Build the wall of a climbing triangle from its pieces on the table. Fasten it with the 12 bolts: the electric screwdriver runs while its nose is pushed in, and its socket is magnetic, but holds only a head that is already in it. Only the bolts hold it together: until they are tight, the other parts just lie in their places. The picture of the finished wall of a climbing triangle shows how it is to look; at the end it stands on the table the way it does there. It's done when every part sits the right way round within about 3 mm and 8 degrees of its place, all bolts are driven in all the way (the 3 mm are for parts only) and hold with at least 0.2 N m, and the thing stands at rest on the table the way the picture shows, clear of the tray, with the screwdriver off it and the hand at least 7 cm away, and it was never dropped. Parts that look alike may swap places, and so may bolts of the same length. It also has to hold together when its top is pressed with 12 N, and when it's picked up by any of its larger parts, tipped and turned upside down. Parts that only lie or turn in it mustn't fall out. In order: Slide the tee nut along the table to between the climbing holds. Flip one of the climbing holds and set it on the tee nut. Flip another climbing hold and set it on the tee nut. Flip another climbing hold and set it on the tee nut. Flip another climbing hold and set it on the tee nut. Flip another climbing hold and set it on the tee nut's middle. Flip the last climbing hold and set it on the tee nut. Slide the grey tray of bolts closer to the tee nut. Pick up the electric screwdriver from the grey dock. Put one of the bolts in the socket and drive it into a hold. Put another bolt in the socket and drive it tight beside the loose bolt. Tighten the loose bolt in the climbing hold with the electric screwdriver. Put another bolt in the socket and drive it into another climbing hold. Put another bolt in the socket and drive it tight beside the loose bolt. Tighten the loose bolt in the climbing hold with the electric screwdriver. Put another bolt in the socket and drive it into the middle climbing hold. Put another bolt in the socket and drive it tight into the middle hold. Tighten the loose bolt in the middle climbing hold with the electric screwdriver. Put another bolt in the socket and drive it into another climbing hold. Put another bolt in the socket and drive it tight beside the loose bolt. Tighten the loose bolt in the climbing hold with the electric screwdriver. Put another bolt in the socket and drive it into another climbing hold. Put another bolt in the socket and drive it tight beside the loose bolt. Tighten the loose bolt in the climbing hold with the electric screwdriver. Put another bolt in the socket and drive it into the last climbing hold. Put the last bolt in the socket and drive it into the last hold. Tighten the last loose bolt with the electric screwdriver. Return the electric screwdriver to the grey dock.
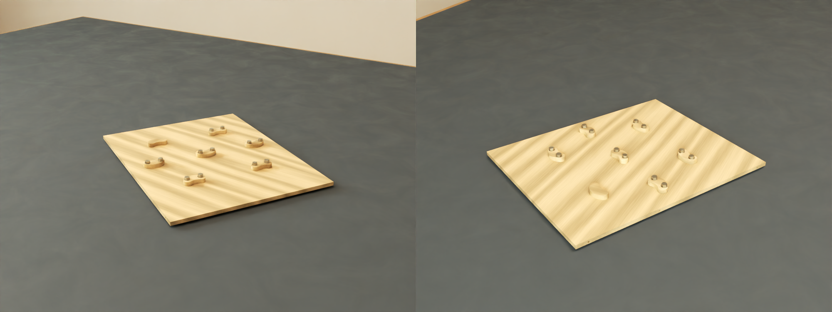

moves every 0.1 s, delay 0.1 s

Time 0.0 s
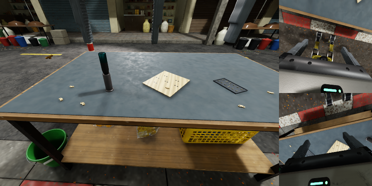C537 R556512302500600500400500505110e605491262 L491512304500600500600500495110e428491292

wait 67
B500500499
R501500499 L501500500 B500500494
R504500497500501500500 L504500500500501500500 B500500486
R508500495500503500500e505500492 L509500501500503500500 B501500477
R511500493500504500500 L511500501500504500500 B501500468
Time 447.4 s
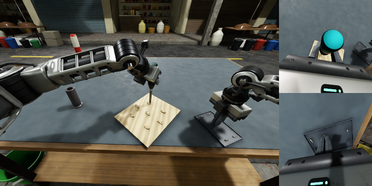C537 R579595323500600500526499403002e620545264 L513562354543571556580500439035e421537306

hold
hold
hold
hold
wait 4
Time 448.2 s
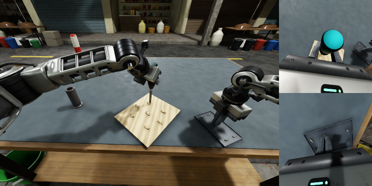C537 R579595323500600500526499403002e620545264 L513562354543571556580500439035e421537306

hold
hold
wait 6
R500499500
R500495500 L500502500
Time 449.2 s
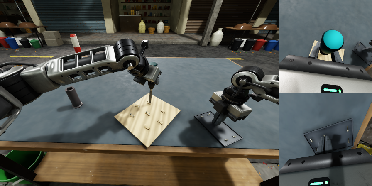C537 R579595323500600500526499403002e620545264 L513562354543571556580500439035e421537306

R498490500501498501500 L500504500
R494486500501491503500 L500505500
R489485501501483506500 L500505500
R482489504502474509500 L500505501
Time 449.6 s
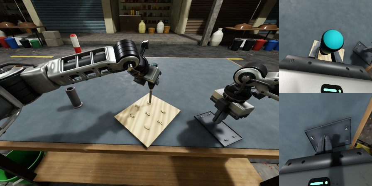C537 R578591323498600500531501405002e620544264 L513562354543570556579500439035e421538306

R477495505503468510500
R474498504505466511500 L500505501
R474499504507466512500
R475498504508466512500
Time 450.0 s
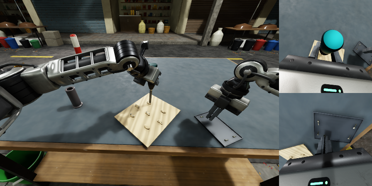C537 R569588324484599501568512428002e619545266 L513563354543570556579500439035e421538306

R475498505509466511500
R475498505511467511500
R475498504513467511500
R475497504514468511500 L500504500
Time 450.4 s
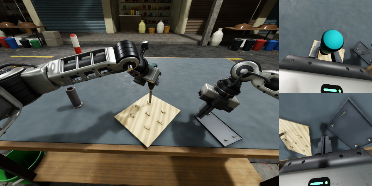C537 R558587326467594501590532471002e618547267 L513563354543570556579500439035e421538306

R475496505516469511500
R476497505517469511500
R475496505518469511500
R475496504519471511500
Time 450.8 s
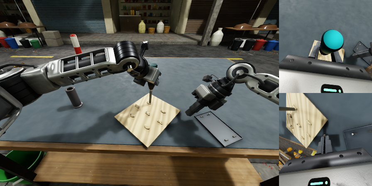C537 R547585328451587502585548523002e616551269 L513563354543570557579500439035e420538306

R475496504521472511500 L500504500
R475497504522472511500
R476498504523473511500e494509504 L500503500
R476498504525475510500 L500500500
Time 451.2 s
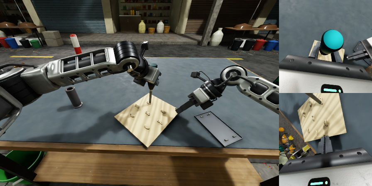C537 R536584329436577502557545569002e613556271 L513563354543570557579500439035e420538306

R475497505526476510500 L500498500
R473498505527476511500 L500499500
R473503504525479510500
R474510503519485507500
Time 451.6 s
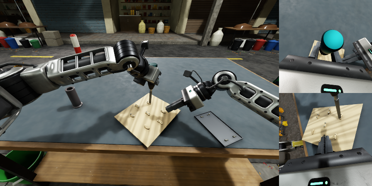C537 R525583331423564503520520596002e609561273 L513562354543570556580500439035e420538306

R477515502513491504500
R483517501506496502500
R490516500502499501500
R496513501
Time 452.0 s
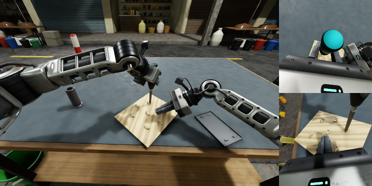C537 R515588332418558503504501600002e604568274 L513562354543570556580500439035e421538306

R499510500
R500506500
hold
R501506499
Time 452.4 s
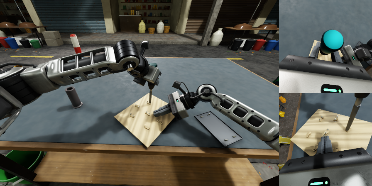C537 R514592332418557503504499600002e603569274 L513562354543570556580500439035e421538306

hold
hold
hold
hold
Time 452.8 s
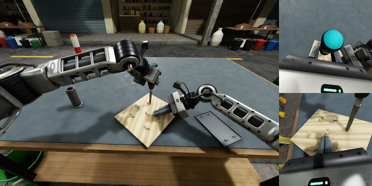C537 R514592332417556504504499600002e604569274 L513562354543570556580500439035e421538306

hold
L500498500
L500497500
L500492500
L500486500
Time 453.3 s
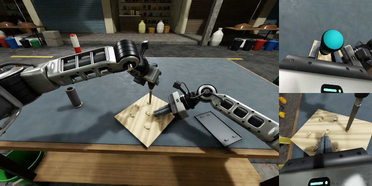C537 R514592332417556504504499600002e604569274 L513562354543571556580500439035e421538306

R500504499 L502480498
R500502499 L505474495
R501496499499500500500 L509466490
R503489500499500502500 L513462487
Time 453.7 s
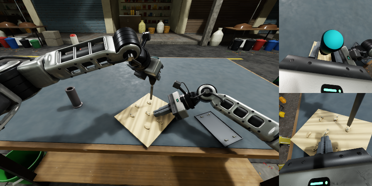C537 R514592332418557503504500600002e604569274 L514554353543571556579500439035e422533306

R507479502500500509500 L515460485
R512473503501500516500 L515461485
R515471503501500521500 L517464482
R516470503501500522500 L519468478
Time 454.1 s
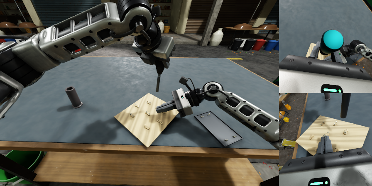C537 R517584333411546503504500600002e605570271 L520538347543571556579500439035e429523307

R515472503501500521500 L519480478
R514474503501500520500 L517495481
R511480502501500516500 L512505488
R508487501501500510500 L505506495
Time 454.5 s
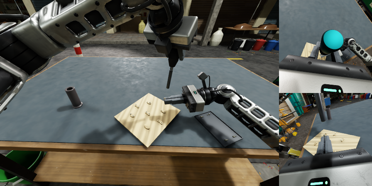C537 R524572334401516504504500600002e606574266 L528529338543571556580500439035e437516307

R504493500500500505500
R501497500500500502500 L499501500
hold
hold
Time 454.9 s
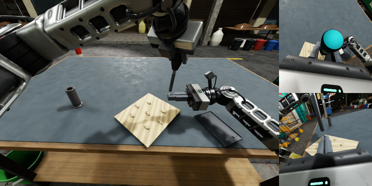C537 R526568334400506504504500600002e605576265 L529531337543571556579500439035e438517307

hold
hold
hold
hold
hold
hold
L500499500
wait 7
L500501500
L499504500
L499507500
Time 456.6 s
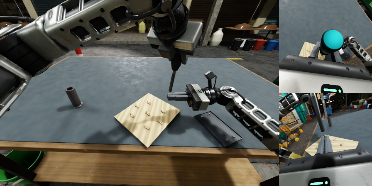C537 R526568334400506504504500600002e605576265 L529532337543571556579500439035e438517307

L499507500
L499507501
L500507501
L500507500
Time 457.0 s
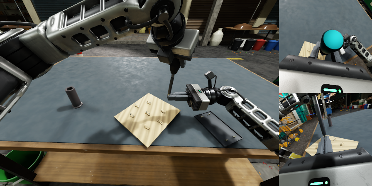C537 R526568334400507504504500600002e605576265 L529535338543570556580500439035e437519308

L500508499
R500497500500500501496 L499507499
hold
L499504500
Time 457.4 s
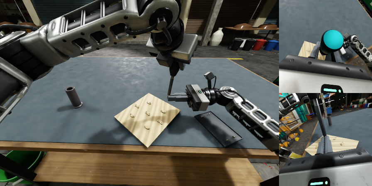C537 R526569334400507504504500600002e605576265 L529537337543570557579500439035e436520308

R500497500501500501508
L499503500
R500497500500499501508
R500498500 L500503500
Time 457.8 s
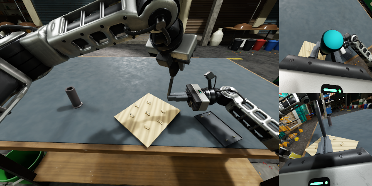C537 R526568334400507504504500600002e605576265 L529537337544570556579499439035e436520308

R500498500500500501500 L500502501
L500499500
L501497500
L501498500
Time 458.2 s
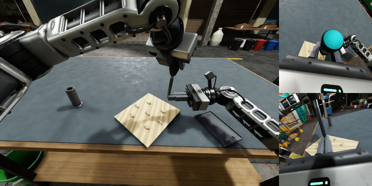C537 R526568334400506504504500600002e605576265 L529536337543570556579500439035e436520308

R500500500
hold
hold
hold
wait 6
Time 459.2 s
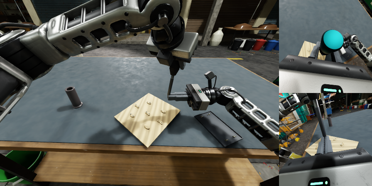C537 R526568334400506504504500600002e605576265 L529536337543571556580500439035e436519308

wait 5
R500500500500500500514
R500500500500500500510
hold
hold
hold
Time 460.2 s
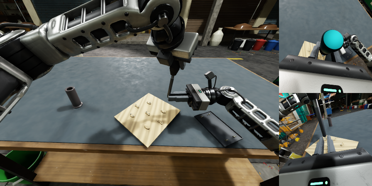C537 R526568334400506504504500600012e605576265 L529536337543571556579500439035e436519308

hold
L499498500
L499494500
L500490500
L501486500
R501500500 L501486499
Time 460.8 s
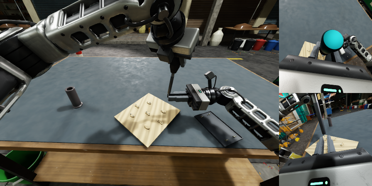C537 R526568334400506504504500600012e605576265 L529533338543571556580500439035e437518307

R506499499 L500491499
R513498499500500498500 L498498501
R522499499501500494500 L495504505
R528501499501500488500 L490510511
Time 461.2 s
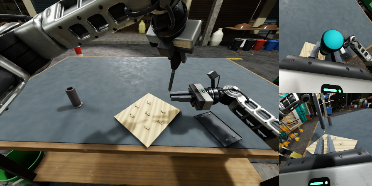C537 R530568334400508504504500600012e606575265 L528531338543571556580500439035e437516307

R531507498502499476500 L483517519
R530512497503498467500 L476524526e478523501
R529514498503497463500 L472528529
R529515498503497462500 L472530528
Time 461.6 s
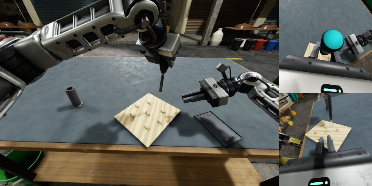C537 R543571333410544503501495600012e613564264 L520539347543571556579500439035e430523307

R530514497503497462500 L475530526
R531513497502496463500 L480529521
R532513497501495463500 L488525512
R532513497500495463500 L495520504
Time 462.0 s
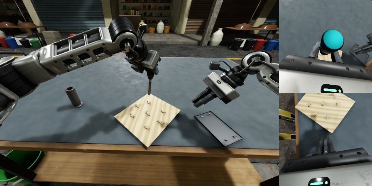C537 R556577333447585502492493599012e615553269 L511552357543571556579500439035e421532306

R532515496500495463500 L499513499
R529517497500496467500 L500508499
R519521498500497478500
R509522499499498489500
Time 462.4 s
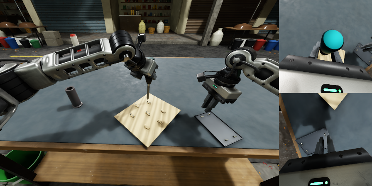C537 R569584331494600500483499599012e613548274 L510558357543571556580500439035e419535306

R503518499499499496500 L500499499
R500511500
hold
R499502500
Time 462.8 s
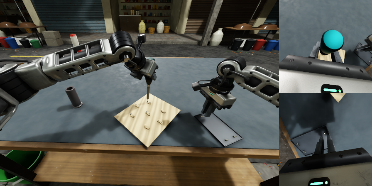C537 R570590331500600499482501598012e612550275 L510558357543571556580500439035e419536305

hold
R500500500
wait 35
R497501500
R495501499
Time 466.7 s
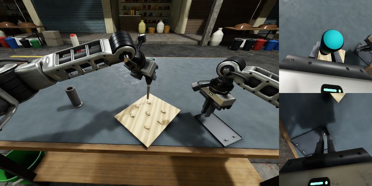C537 R570590331500600499482501598012e612550275 L510558357543571556580500439035e419536305

R495501499
R495501499
R494501499
R494501498
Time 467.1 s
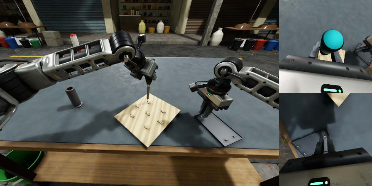C537 R568591331500600499482501598012e611550275 L510558357543571556580500439035e419536306

R495502498
R496503499
R497503500
R499504500
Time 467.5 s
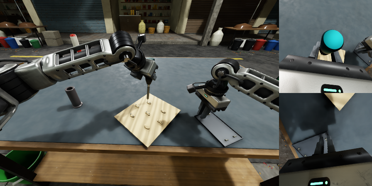C537 R566592330500600499482501598012e611551276 L510558357543571556580500439035e419536306

R500506499
R501505499
R500503499
hold
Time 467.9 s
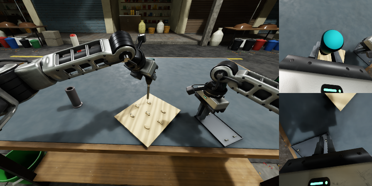C537 R566594330500600500482500598012e611552276 L510558357543571556580500439035e419536306

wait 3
R500502500500500500497
R500502500500500500508
R500502499499500500508
R500502499499500500497
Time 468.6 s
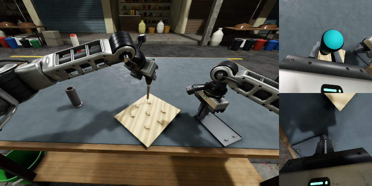C537 R566594330500600500482500598008e611552276 L510558357543571556580500439035e419536306

hold
L500499500
R500502499499500500508
R500502499499500500497
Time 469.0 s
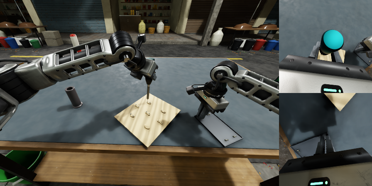C537 R566594331500600500482500598006e611552276 L510558357543571556580500439035e419536306

hold
hold
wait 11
R500502496
R501502493
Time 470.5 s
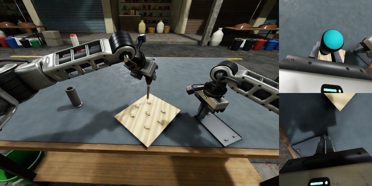C537 R566594331500600500482500598006e611552276 L510558357543571556580500439035e419536306

R501501492
R501501492499500500506
R500501495
hold
